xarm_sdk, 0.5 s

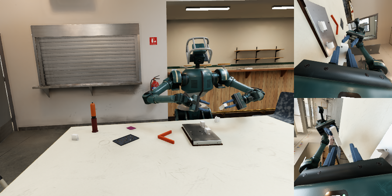R 425 -73 175, 1 95 -32, 39 -30 -87, 42. L 450 48 186, -1 -97 -25, -49 -22 85, 22. Base. Camera 1568 -572 467, -98 6 -18, 7 100 -4
right.set_servo_cartesian([425.3, -73.1, 174.5, -110.3, -21.8, 7.4])
right.set_gripper_position(328)
left.set_servo_cartesian([450.3, 48.4, 185.8, 106.7, -27.9, -8.5])
left.set_gripper_position(166)
base.move(0.0, 0.0, 0.0)

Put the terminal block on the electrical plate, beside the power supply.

right.set_servo_cartesian([427.9, -49.7, 189.8, -90.2, -30.0, -0.1])
left.set_servo_cartesian([452.9, 8.6, 202.9, 89.6, -29.6, -0.2])
left.set_gripper_position(90)
